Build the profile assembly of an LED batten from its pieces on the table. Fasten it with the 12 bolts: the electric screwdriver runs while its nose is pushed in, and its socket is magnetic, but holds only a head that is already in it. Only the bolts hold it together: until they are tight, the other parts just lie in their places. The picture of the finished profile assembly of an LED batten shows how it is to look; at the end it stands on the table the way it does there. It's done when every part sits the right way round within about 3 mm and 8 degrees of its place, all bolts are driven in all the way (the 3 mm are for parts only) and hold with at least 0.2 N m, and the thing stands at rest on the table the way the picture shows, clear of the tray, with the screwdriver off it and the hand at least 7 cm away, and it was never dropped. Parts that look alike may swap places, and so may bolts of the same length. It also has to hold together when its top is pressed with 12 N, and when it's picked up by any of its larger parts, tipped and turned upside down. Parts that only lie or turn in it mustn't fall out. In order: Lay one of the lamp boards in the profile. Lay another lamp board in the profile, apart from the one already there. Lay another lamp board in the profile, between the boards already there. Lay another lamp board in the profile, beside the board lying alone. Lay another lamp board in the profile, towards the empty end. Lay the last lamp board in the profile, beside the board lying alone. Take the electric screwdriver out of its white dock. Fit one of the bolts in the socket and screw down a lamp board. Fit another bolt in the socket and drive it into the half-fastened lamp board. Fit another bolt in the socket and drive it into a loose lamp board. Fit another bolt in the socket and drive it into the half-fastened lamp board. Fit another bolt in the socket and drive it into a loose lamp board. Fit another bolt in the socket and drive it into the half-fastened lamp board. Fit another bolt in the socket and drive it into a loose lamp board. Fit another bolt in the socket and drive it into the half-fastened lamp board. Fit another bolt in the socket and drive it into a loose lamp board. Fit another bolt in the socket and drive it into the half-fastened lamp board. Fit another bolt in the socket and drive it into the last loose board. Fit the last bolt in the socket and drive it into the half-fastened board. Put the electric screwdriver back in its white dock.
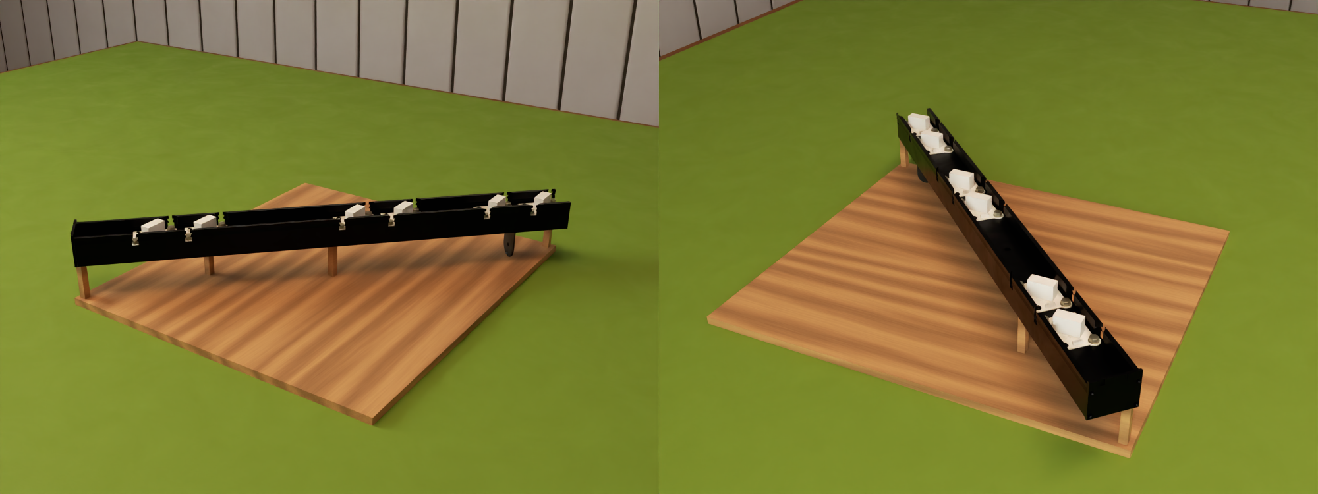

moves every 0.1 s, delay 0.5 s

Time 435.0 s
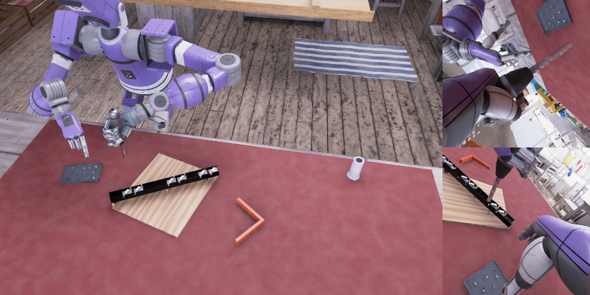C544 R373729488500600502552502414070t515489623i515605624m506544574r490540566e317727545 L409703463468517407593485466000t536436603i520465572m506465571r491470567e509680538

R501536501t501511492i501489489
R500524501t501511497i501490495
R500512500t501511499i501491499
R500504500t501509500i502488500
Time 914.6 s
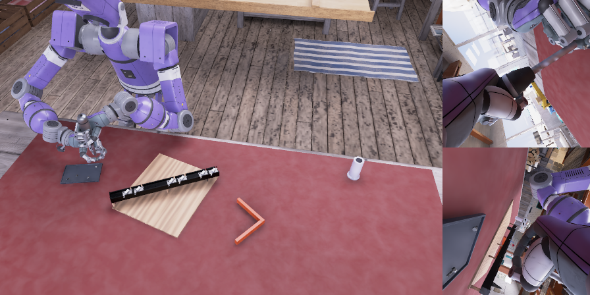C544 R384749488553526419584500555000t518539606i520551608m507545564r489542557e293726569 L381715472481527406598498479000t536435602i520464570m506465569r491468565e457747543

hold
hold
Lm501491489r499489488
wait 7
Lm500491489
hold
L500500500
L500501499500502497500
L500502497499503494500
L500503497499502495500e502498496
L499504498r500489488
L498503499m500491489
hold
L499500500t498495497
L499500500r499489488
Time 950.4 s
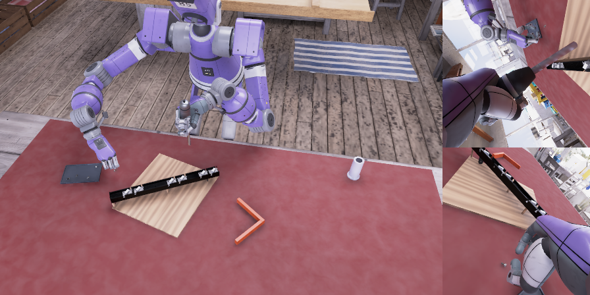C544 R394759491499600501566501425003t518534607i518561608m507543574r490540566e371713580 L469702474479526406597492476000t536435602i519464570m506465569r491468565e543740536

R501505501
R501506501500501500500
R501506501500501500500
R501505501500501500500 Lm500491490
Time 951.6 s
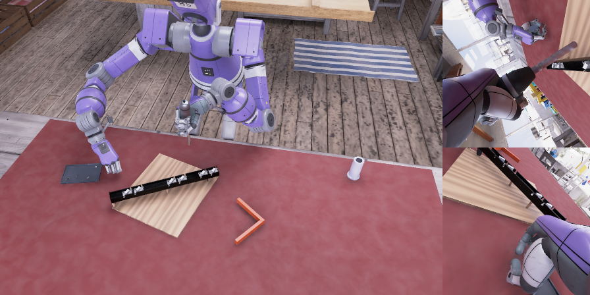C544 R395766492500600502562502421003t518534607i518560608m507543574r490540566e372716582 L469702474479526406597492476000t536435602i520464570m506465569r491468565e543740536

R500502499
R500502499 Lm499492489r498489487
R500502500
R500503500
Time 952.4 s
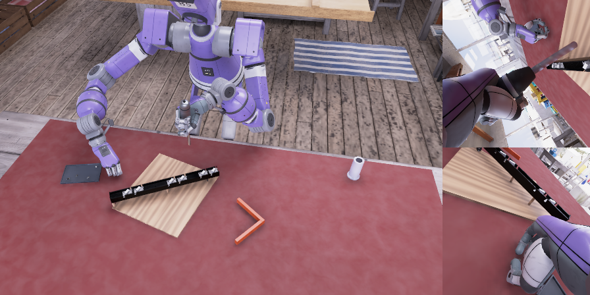C544 R395770492500600502561501421002t518534607i519559608m507543574r490540566e372717581 L469702474479526406597492476000t536435602i520464570m505465569r491468565e543740536

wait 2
Lm501492489
Rt500504499i501496500
R500500501t500505500i501495500 Lr500489488
Ri501495500
Ri500495500
Ri500495500
R500500500t499502500 Lm500492489
Rt499504500
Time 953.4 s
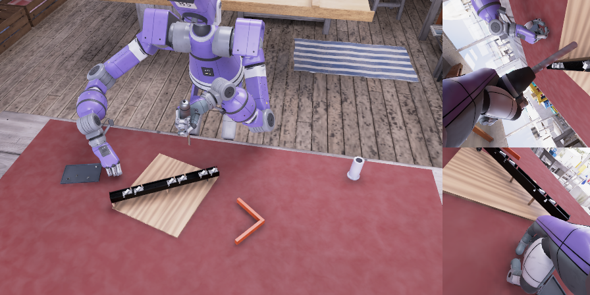C544 R395769492500600502561501421001t518535607i518559608m507543574r490540566e372717581 L469702474479526406597492476000t536435602i520464570m506465569r491468565e543740536

Rt500501498i500498498m499500499 Lt498495497
R500500500t501503497i501496497m500500497r500501498
R500498500r500500497
R500495500m500500497r500500497 Lr499489487
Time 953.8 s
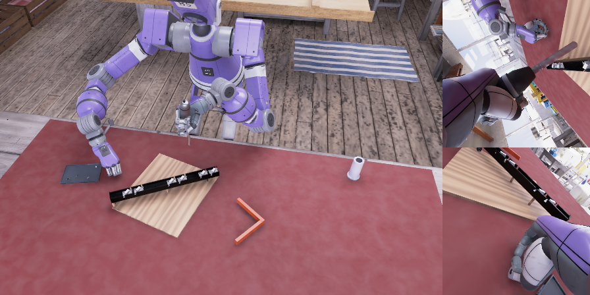C544 R395769492500600502561502421000t518539607i519553608m507543574r490540566e372717582 L469702474479526406597492476000t536435602i520464570m506465569r491468565e543740536

R500492500i501496498m500500497r500500497
R499489499m500500497r500500497
R497486497t500504498m500500497r500500497
R495484497m500500497r500500497
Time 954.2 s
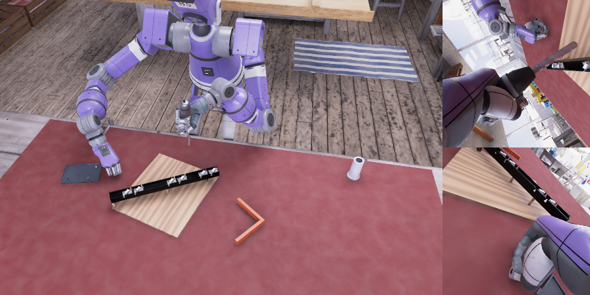C544 R395769492500600502561502421000t518539606i519552608m506543573r490540565e372717582 L469702474479526406597492476000t536435602i520464570m506465569r491468565e543740536

R496483497m500500497r500501498
R498486499
R499492500m500501498r500501499 Lr498489488
Rr500501499
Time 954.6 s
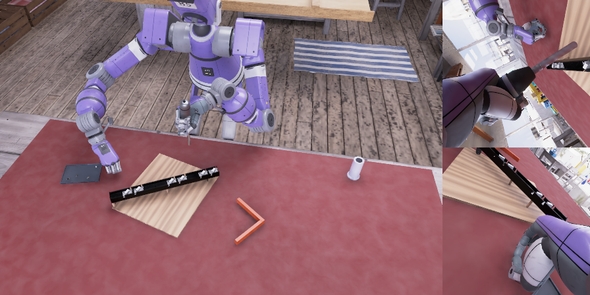C544 R395766492500600502561502421000t518539606i520552608m507543569r490540561e372716581 L469702474479526406597492476000t536435602i520464570m506465569r491468565e543740536

R500500500 Lm499492489
Rt501504498
hold
Lm500492489
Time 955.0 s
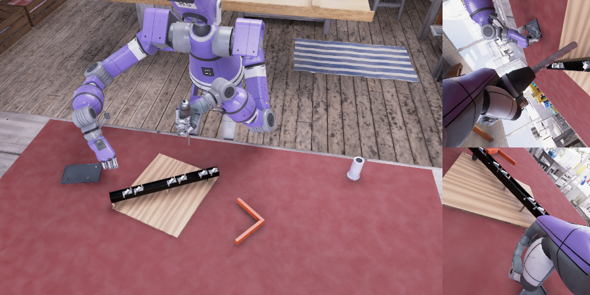C544 R394759491500600502561501421000t518539606i520552608m507543566r490541558e371713580 L469702474479526406597492476000t536435602i520464570m506465569r491468565e543740536

hold
R501499500500499500500 L497500501501501500500r499489488
R502495501499496501500 L487501503500506500500
R504490502498491503500 L475502505499511500500
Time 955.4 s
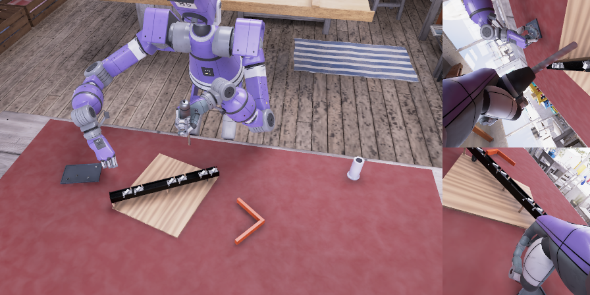C544 R393759491500600502561502421000t518539606i520552608m507544565r490542557e371713580 L469702474479526406597492476000t536435602i520464570m505465569r490468565e543740536

R507484503495484504500 L463503508498515500500
R511480505494478505500 L455504510497519500500r500489488e487496493
R514478506492475505500 L452505511497521500500m501492489
R517482506492475504500 L452505511498521501500
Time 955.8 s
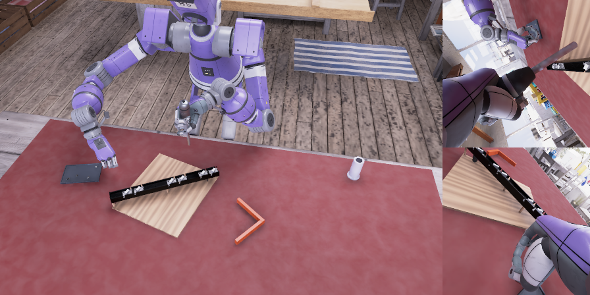C544 R394758491499600501562502422000t518539606i520552608m507544565r490542557e371713580 L467703474477526406596492474000t536435602i520464570m505465569r491468565e543740535

R519487507492475504500 L452506512498521502500
R521492507491475503500 L458505512499518502500e490486484
R524497509489475502500i500496497 L476502507500511501500
R525501510488476502500 L494499502m500492489
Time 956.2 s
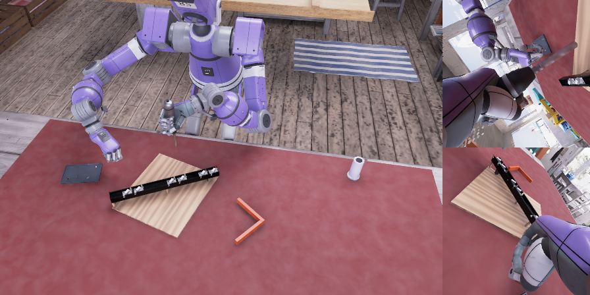C544 R397751492493599492581501441000t518539606i520552608m507544565r490542557e370711580 L449704478455522413587490452000t536435602i520464570m505465569r491468565e539739533

R523503510485478501500 Li501493486
R520504509481482500500 L500499501500500499500
R517504509479485498500 L500500500r499489487
R516505508477487497500e496505527
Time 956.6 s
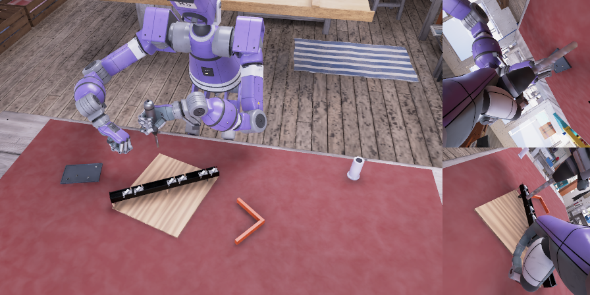C544 R406746494494597476597500476000t518539606i520552608m507544565r490542557e370710579 L430707483433518428572490431000t536435602i520464570m506465569r491468565e533734528

R515505507476488496500
R513504507475490495500
R512505507474491494500t501504499
R510504506475492493500
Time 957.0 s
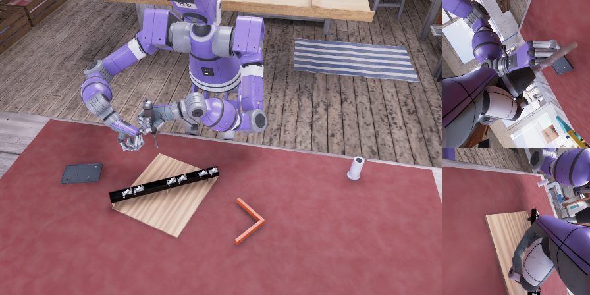C544 R416747498503587451600500507000t518539606i519552608m507544564r490542557e370714584 L429707484432518429571490430000t536435602i520464570m506465569r491468565e533733526

R510505504476492493500
R509505502479494494500 L497501502501501500500r498489488
R507503502485496495500 L487505506502504500500e497496497
R504502502490497497500 L479509509504505501500e496494494
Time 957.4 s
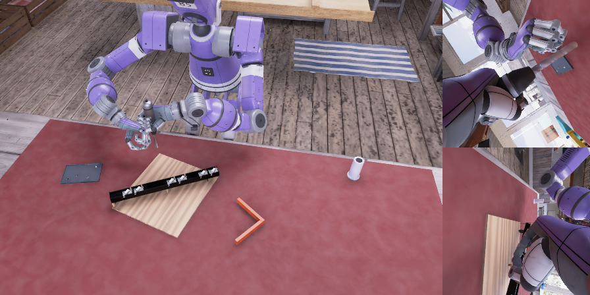C544 R423748500519563424597500524000t518539606i519552608m507544564r490542557e369717596 L429707483432518429570489430000t536435602i520464570m506465569r491468565e533733526

L478510511506504502500e495497497
R501500500499500499500 L483511511507503503500m500492489e496500500
R500499500 L489509508506501502500e499500500
L493508506505500501500
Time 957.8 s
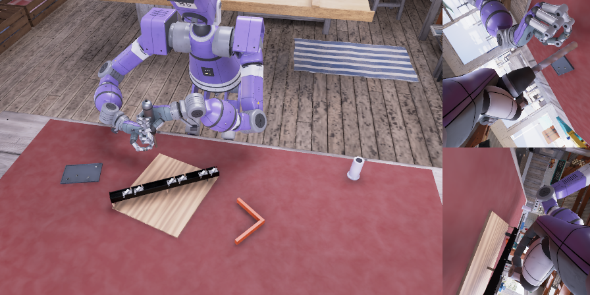C544 R428749501532532411594500534000t518539607i519552608m507544564r490542557e376727605 L428708484431518430570490429000t536435602i520464570m506465569r491468565e532733527

R500500500 Lr499489488
hold
L500499500
L500499500i502493485
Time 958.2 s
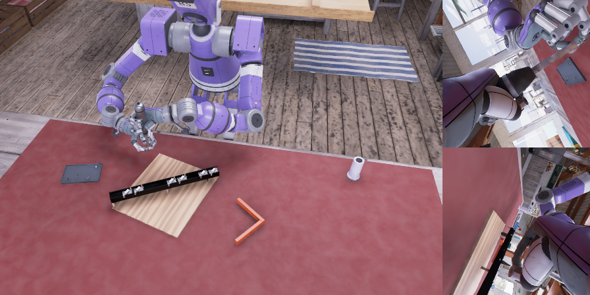C544 R429749501534526410593500536000t518539607i519552608m507544564r490542557e379731607 L419712489426521436566499425000t536435602i520464570m505465569r490468565e530732525

Lr500489488
hold
hold
hold
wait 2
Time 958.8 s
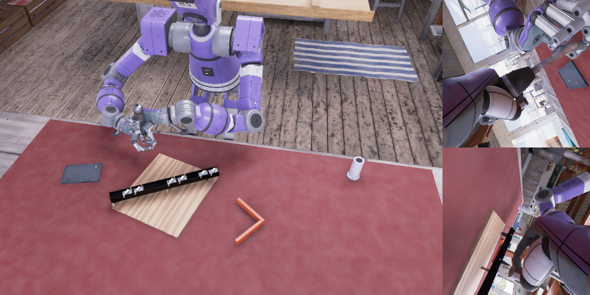C544 R429749501534526410593500536000t518539607i519552608m507544564r490542557e379731607 L418714490426522436566501425000t536435602i520464570m505465569r491468565e530733526

hold
hold
hold
Lr499489487
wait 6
Lr498489488
hold
hold
hold
L499500501500503498500
L497500503500506497500r499489488
L494500505499509495500t497494497
L491500506498513494500
L492499506499512495500e493485488
L494499505499508497500
L497499502500504498500
L499499501
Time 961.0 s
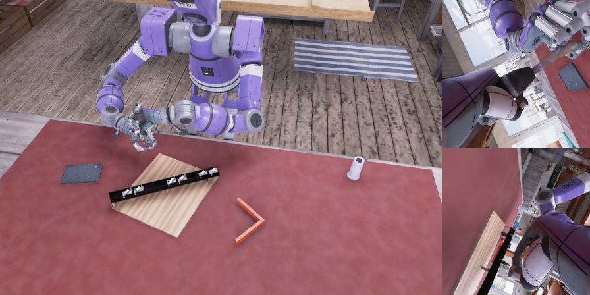C544 R429749501534526410593500536000t518539607i519552608m507544564r490542557e379731607 L417714490424523439563500422000t536435602i520464570m505465569r490468565e529731525

Lr500489488
hold
Lm499492489
Rt500503498
